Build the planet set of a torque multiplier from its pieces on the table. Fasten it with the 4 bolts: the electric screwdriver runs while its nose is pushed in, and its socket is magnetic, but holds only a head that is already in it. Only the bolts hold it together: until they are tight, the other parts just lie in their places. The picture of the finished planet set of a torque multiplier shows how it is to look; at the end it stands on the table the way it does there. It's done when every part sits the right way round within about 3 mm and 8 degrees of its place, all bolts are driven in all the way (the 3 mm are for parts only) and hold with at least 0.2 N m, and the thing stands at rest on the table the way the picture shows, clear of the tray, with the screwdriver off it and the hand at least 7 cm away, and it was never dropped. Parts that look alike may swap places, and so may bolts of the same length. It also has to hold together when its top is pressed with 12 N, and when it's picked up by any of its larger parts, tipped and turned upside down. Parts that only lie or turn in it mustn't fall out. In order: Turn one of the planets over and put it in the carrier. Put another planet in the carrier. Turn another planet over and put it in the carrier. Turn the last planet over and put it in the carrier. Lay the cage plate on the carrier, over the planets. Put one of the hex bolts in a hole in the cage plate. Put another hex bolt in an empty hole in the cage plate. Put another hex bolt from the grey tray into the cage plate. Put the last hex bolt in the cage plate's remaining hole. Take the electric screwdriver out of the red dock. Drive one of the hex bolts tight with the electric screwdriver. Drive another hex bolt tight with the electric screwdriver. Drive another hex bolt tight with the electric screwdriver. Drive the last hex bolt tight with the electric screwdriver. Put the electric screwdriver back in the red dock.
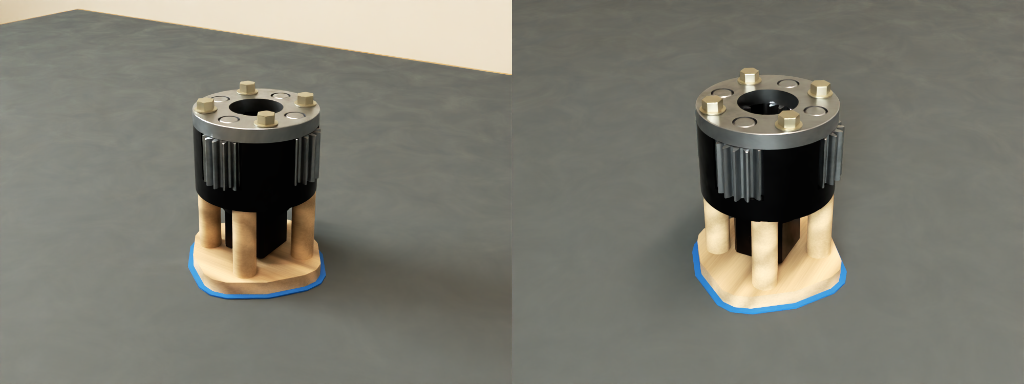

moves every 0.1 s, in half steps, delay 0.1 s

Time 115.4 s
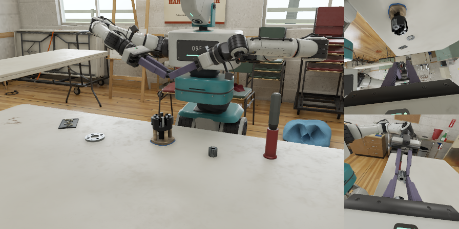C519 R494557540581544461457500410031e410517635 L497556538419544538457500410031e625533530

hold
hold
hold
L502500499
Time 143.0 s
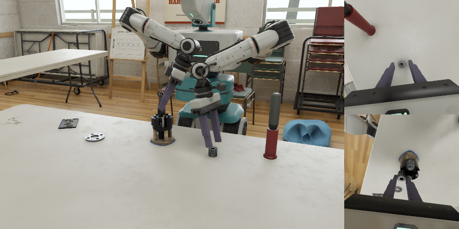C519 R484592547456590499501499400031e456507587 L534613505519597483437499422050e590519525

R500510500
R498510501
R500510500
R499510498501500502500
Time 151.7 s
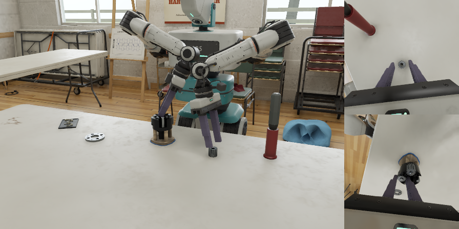C519 R484599547456590499501500400045e456511586 L534613505519597483437499422050e590519525

hold
hold
R500492500 L500506500
R500484500 L498514501
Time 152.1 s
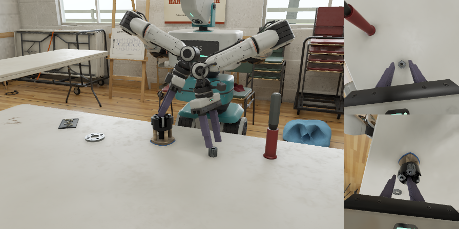C519 R484599547456590499501500400040e456511586 L534613505519597483437499422050e590519525

R500480500 L500522500
R500482500 L502526499
R500490500 L502522499
R500496500 L502514499
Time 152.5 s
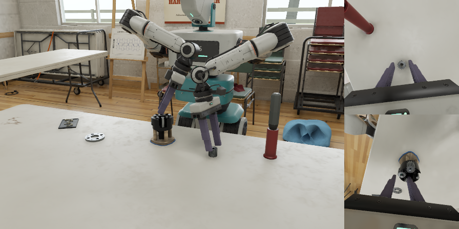C519 R484594547456590499501500400040e456509587 L534618505520597483437499422050e589522524

L502506499
L502502499
hold
L500500500500500500460
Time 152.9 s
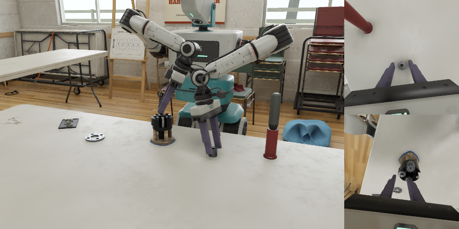C519 R484594547456590499501500400040e456509587 L534620504519597483437499422050e589523524

L500500500500500500460
L500500500500500500460
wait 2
L500500500500498500468
hold
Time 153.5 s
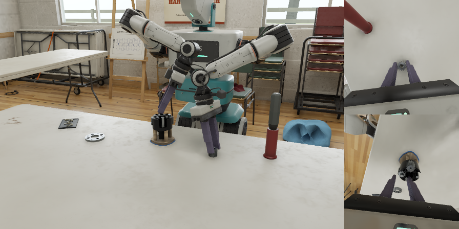C519 R484594547456590499501500400040e456509587 L534620504519597483437499422031e589523524

hold
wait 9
L500498500
R500496500495502496500 L500490500503500505500
R500488500490502487510 L497476502506500513500
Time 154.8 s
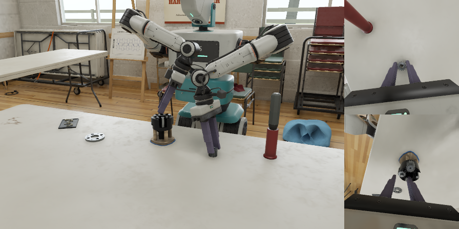C519 R484594547456590499501500400040e456509587 L534619504519597484438499422031e589523524

R498478501482502478500e447478539 L489456509510498524500
R497472502476504468500 L483440518515496533500
R496462500472506461500 L470426528522494540500
R494458501470506455500 L459422537524494544500
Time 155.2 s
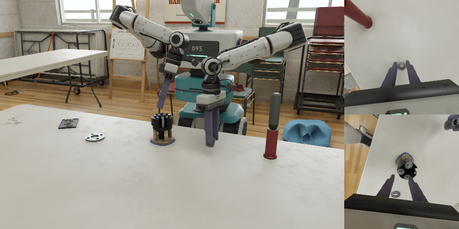C519 R484588547477596483496482402050e439505599 L530606508495600495441493419031e605521526

R492458502472506454500 L457426540524494544500e566506516
R491458501473504456500 L458430542524494544500
R493458500475504455500 L456426543527494544500
R494456501477506451500e428550600 L454422544527494544500
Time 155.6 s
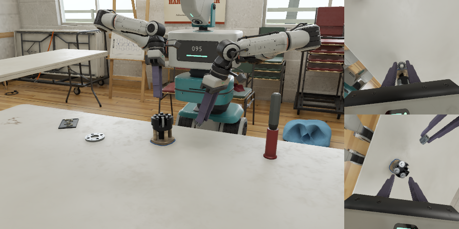C519 R482580548506593465485466407050e422509615 L522592516466593510447490416031e616523529

R491456501478504448500 L450420545528494546500
R493456500478502448500 L449420547530496545500
R493456500481502446500 L449422547530498545500
R493456500484500447500 L451422546530498545500e522528505
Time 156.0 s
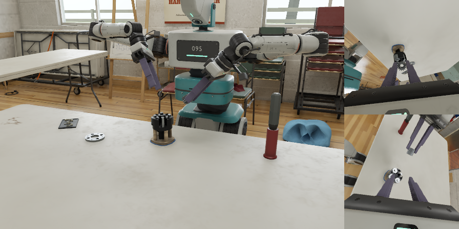C519 R481570548539577449467460414050e408522637 L511574526437573527453492412031e625529531

R492454498484500447500 L452428544533498546500
R493454500483498445500 L453436538531498544500
R495460499485496444500 L458454530527498537500e502556496
R496464498486494446500 L467468523520498530500
